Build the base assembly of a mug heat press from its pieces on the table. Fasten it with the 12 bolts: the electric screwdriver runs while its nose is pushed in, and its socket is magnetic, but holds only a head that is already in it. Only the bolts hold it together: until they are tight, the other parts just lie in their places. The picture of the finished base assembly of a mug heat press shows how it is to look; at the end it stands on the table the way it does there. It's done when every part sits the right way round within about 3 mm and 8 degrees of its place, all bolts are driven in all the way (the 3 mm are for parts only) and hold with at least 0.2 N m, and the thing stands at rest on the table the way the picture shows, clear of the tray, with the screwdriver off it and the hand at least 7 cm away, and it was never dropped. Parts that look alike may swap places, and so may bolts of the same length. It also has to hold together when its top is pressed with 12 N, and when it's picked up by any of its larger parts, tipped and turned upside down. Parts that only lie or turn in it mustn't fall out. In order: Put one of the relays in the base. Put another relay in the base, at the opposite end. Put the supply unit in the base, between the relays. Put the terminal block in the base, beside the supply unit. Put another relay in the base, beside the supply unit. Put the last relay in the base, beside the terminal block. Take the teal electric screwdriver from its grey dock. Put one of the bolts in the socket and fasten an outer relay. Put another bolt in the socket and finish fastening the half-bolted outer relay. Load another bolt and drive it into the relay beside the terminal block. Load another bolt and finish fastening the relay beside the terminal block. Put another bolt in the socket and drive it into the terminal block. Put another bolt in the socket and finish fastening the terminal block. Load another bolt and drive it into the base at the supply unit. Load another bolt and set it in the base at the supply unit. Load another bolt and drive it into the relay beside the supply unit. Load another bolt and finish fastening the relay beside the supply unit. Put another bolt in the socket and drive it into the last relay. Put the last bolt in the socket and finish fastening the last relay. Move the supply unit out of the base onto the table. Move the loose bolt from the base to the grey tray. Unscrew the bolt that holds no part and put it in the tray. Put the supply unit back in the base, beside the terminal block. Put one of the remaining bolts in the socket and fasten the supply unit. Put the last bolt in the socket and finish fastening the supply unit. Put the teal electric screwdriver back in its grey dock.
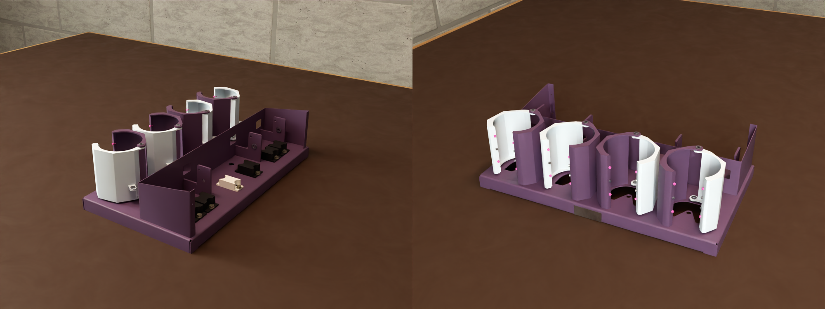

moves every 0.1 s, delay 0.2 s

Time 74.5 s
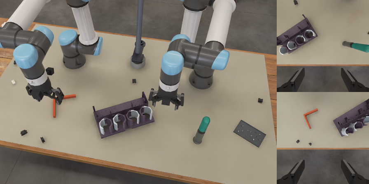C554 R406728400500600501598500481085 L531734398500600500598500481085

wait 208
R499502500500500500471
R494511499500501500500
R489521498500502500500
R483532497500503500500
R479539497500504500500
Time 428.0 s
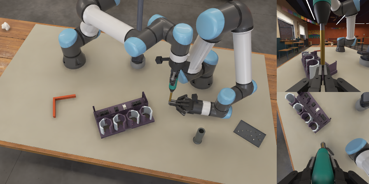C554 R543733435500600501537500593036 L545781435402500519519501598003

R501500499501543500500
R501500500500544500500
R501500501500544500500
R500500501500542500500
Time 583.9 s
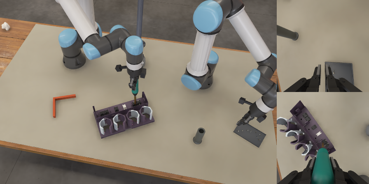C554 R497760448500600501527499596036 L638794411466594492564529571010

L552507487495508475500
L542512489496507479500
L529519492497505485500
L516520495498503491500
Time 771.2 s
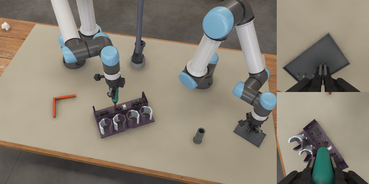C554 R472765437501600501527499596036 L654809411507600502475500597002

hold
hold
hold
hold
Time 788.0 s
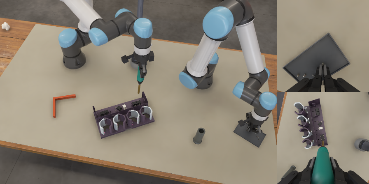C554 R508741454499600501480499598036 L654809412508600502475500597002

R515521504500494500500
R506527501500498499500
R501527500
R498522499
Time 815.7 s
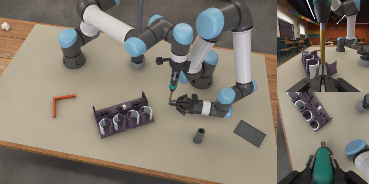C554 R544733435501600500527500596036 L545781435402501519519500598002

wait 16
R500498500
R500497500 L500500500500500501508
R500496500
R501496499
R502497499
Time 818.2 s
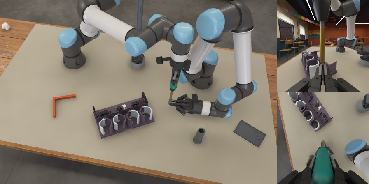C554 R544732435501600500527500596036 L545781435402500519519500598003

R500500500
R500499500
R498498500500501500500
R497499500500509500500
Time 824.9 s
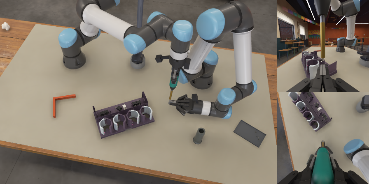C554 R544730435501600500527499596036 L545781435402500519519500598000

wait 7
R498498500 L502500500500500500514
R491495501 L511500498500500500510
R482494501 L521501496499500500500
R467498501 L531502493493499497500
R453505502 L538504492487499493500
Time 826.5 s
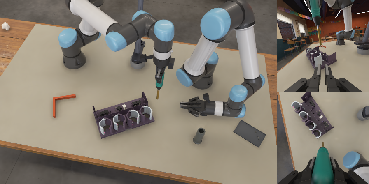C554 R524731436502600500527499596036 L563782431402512516518517597010

R446508502 L550510487471506482500
R448507502 L549510487472508481500
R448507502 L549509487474509480500
R447508501 L550509487474511480500
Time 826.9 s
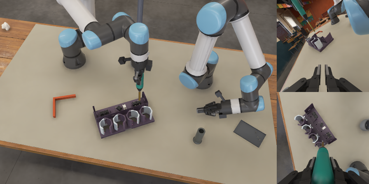C554 R500735437502600500527499596036 L585786425409541508530551581010

R447508501 L550508487475513479500
R449508502 L549508487477514479500
R450509502500500500500 L550508486478515478500
R454512502 L551508486480516477500
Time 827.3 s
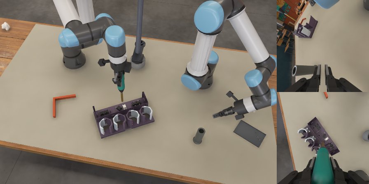C554 R477739438503600500527499596036 L607790420425567500558564551010

R466520502 L552507486481518476500
R480528501 L552508486483519476500
R491533500 L551508487485519475500
R497532499 L551508487486520475500
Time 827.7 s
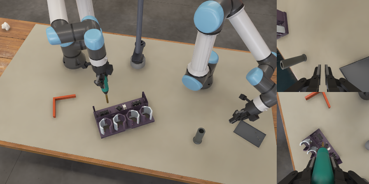C554 R458745439504600500527499596036 L629793414449586492584552515010

R500525500 L550508487488520475500
R501515500 L546510489491519477500
R501507500 L535516491494514482500
L521521494496509488500
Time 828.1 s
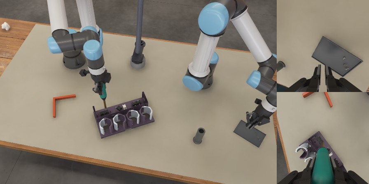C554 R456759439503600500527499596036 L651797408477596484596520480010

L510520497498504493500
L503514499
L500507500
hold
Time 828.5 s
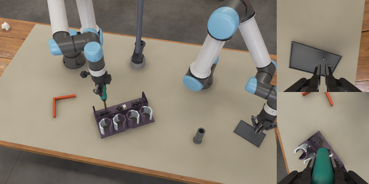C554 R456761439503600500527499596036 L662804406492598481594501465010

hold
hold
hold
hold
hold
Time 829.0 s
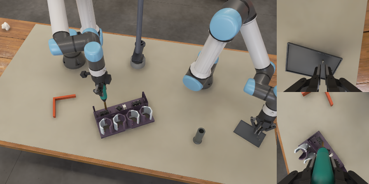C554 R456761439503600500527499596036 L662806406493598481594499465010

hold
hold
hold
hold
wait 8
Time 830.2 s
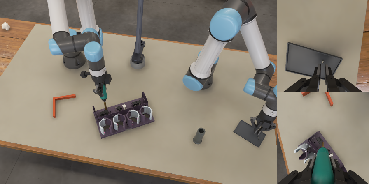C554 R456761439503600500527499596036 L662806406493598481594499465010

hold
hold
hold
hold
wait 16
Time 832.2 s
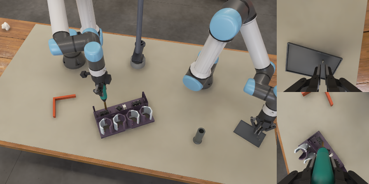C554 R456761439503600500527499596036 L662806406493598481594499465010

hold
hold
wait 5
R499500500 L500500500498501501500
R498502501 L500500500493503503500
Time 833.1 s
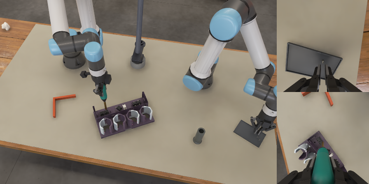C554 R456761439503600500527499596036 L662806406493598481594499465010

R498504501 L501500500488503505500
R499504500 L501501501485502506500
R500503500 L501502502484501506500
R501501500 L500503501484500506500
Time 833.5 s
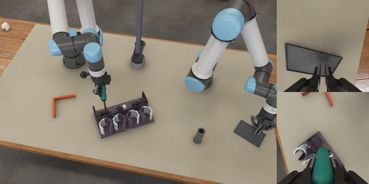C554 R455763439503600500527499596036 L662806406487594469593500462010

R501500500 L500504500488500505500
R500500499 L500505500494500503500
R499499498 L500503499
R499499500 L499503499
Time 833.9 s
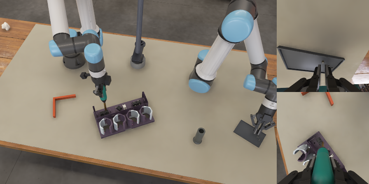C554 R456764439503600500527499596036 L662808406480585452592500462010

R499499501 L500502500500500500503
R500499502 L500501501500500500503
R502499501 L500500501500500500497
R502499500 L501500502
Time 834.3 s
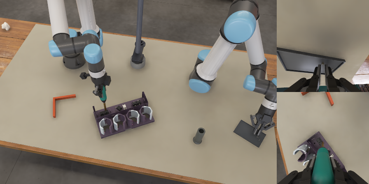C554 R455764439503600500527499596036 L662809406480585451592500462013

R501499498 L501500503
R499499498 L501500503
R498499499 L502500504
R498499501 L502500504
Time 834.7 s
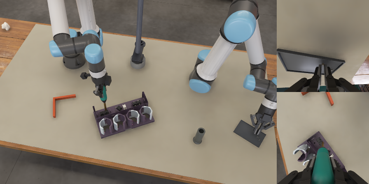C554 R456764439502600500527499596036 L662809407480585451592500462003

R500499502 L501500503
R502499502 L501500503
R502500500 L501500502500500500506
R501500498 L499500499
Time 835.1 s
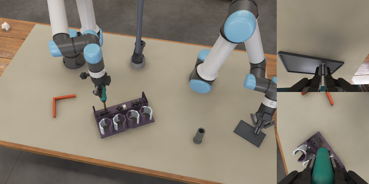C554 R455764439503600500527499596036 L663809408480585451592500462004

L498499497
R499499500 L499497498
R499500501 L500495499502500499500
L500496500508500497500
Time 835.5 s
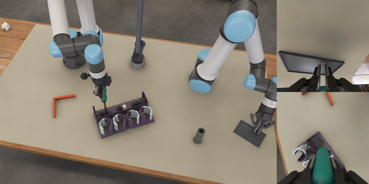C554 R456764439502600501527499596036 L663808408480585451592500462010

L500496499513500495500
L500497498515500494500
L500498498515500493500
L499499498515500493500
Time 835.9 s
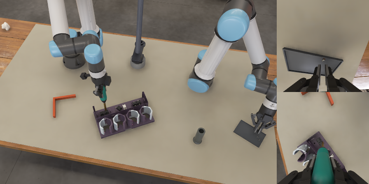C554 R455764439503600500527499596036 L663807408485592463592500462010

L499499498515500494500
L499500498516500494500
L499501498513500495500
L500501499507500497500
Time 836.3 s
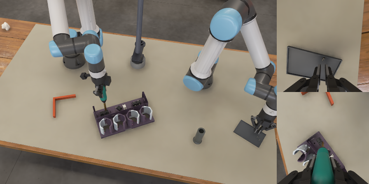C554 R455764439503600500527499596036 L662806407494599484592500462010

L500500500
hold
hold
hold
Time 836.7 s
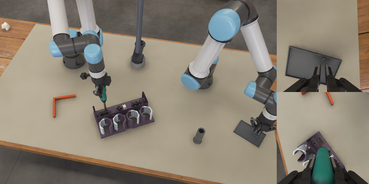C554 R455764439503600500527499596036 L662806406498600494592500462010

hold
hold
hold
hold
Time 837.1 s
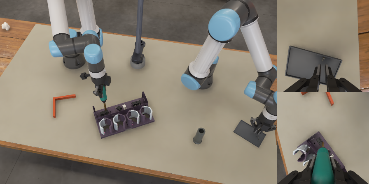C554 R455764439503600500527499596036 L662806406498600494592500462010

hold
hold
hold
hold
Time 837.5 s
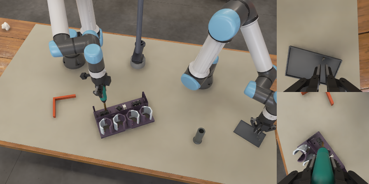C554 R455764439503600500527499596036 L662806406498600493592500462010

hold
hold
hold
hold
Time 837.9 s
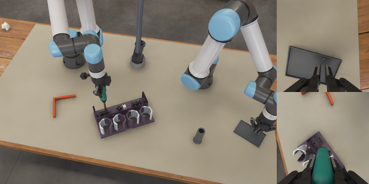C554 R455764439503600500527499596036 L662806406498600493592500462010

hold
hold
hold
hold
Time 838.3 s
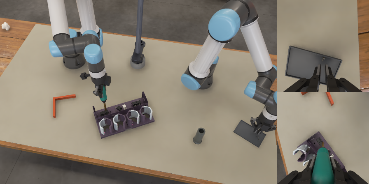C554 R455764439503600500527499596036 L662806406498600493592500462010

hold
hold
hold
hold
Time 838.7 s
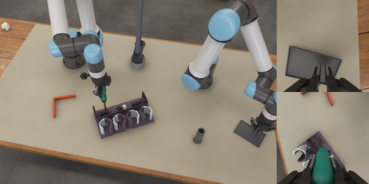C554 R455764439503600500527499596036 L662806406498600493592500462010

hold
hold
hold
hold
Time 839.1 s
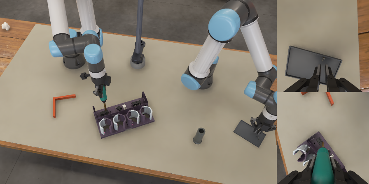C554 R455764439503600500527499596036 L662806406498600493592500462010

hold
hold
hold
hold
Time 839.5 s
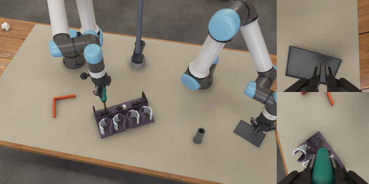C554 R455764439503600500527499596036 L662806406498600493592500462010

hold
hold
hold
hold
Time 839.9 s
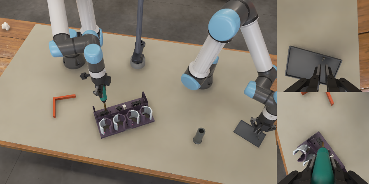C554 R455764439503600500527499596036 L662806406498600493592500462010

hold
hold
hold
hold
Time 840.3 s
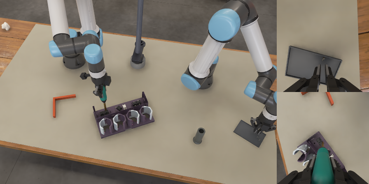C554 R455764439503600500527499596036 L662806406498600493592500462010

hold
hold
hold
hold
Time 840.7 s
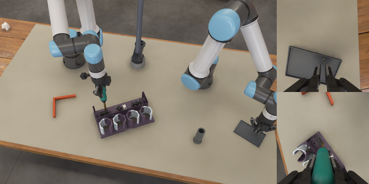C554 R455764439503600500527499596036 L662806406498600493592500462010

hold
hold
hold
hold
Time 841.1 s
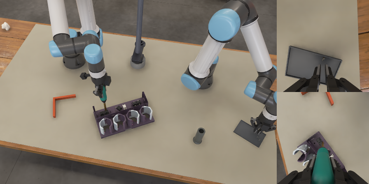C554 R455764439503600500527499596036 L662806406498600493592500462010

hold
hold
hold
hold
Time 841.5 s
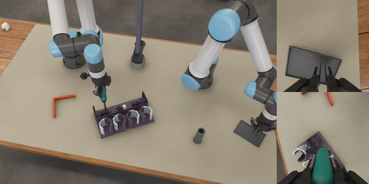C554 R455764439503600500527499596036 L662806406498600493592500462010

hold
hold
hold
hold
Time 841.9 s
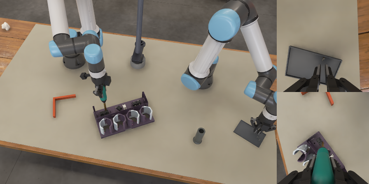C554 R455764439503600500527499596036 L662806406498600493592500462010

hold
hold
hold
hold
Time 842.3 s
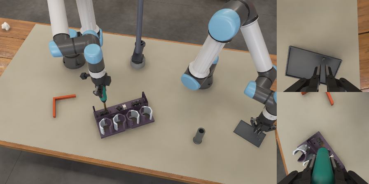C554 R455764439503600500527499596036 L662806406498600493592500462010

hold
hold
hold
hold
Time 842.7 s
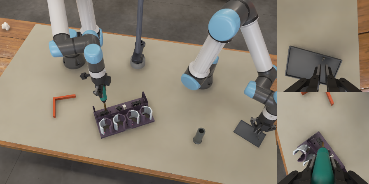C554 R455764439503600500527499596036 L662806406498600493592500462010

hold
hold
hold
hold
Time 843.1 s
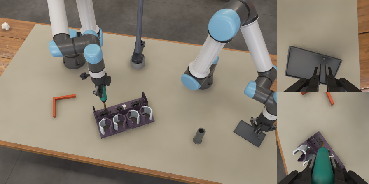C554 R455764439503600500527499596036 L662806406498600493592500462010

hold
hold
hold
hold
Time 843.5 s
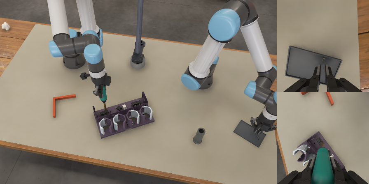C554 R455764439503600500527499596036 L662806406498600493592500462010

hold
hold
L500498500
R500500500 L500490500500501500500
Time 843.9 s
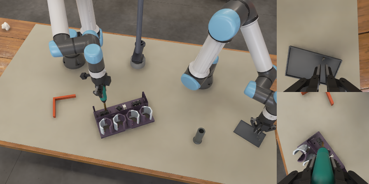C554 R455764439503600500527499596036 L662806406498600493592500462010

R500501500 L500482501500505500500
R500502500 L501482503500517500500
L500491505500526500500
R500502500 L500505505500524500500
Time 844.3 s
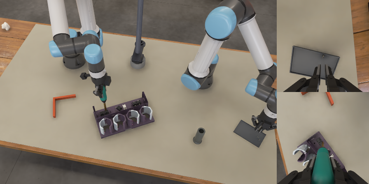C554 R455764439503600500527499596036 L662801407498600493590499456010

L500515503500516500500
L500517502
L500512501500502500500
L501505500
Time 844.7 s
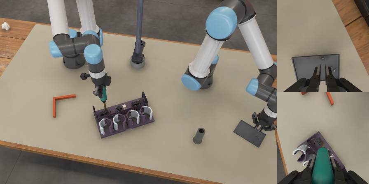C554 R455765439503600500527499596036 L662804408496600495572499431010

hold
L500500500
hold
hold
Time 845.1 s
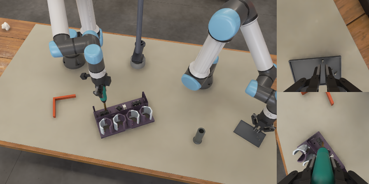C554 R455765439503600500527499596036 L662806409496600495572499430010

hold
hold
hold
hold
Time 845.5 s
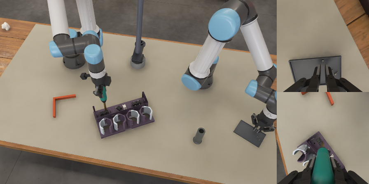C554 R455765439503600500527499596036 L662806409496600495572499430010

hold
hold
hold
hold
